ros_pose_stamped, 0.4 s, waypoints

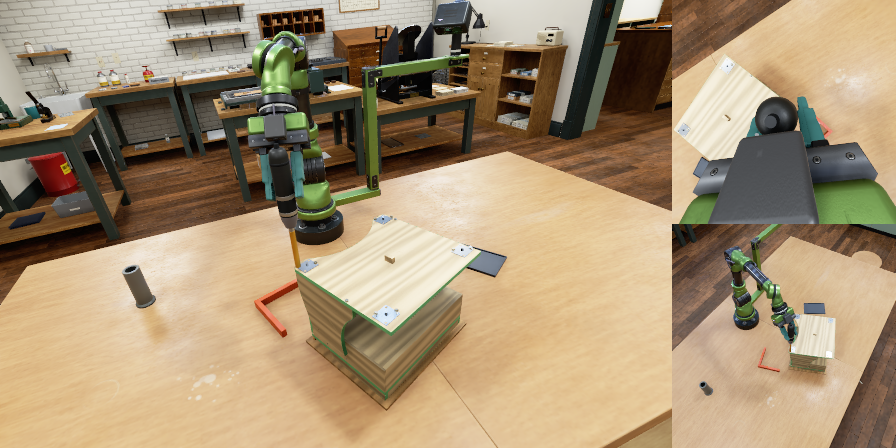R 427 -153 1112, 51 -17 -85, -34 -94 -1, 36. Camera 957 -238 1350, -83 26 -50, 35 93 -9
pose: {position: {x: 0.4265, y: -0.1534, z: 1.1120}, orientation: {x: 0.946, y: -0.167, z: 0.275, w: 0.042}}
gripper: {position: 0.0361}

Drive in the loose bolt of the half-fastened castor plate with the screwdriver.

pose: {position: {x: 0.4266, y: -0.1535, z: 1.1139}, orientation: {x: 0.947, y: -0.167, z: 0.270, w: 0.041}}
gripper: {position: 0.0261}
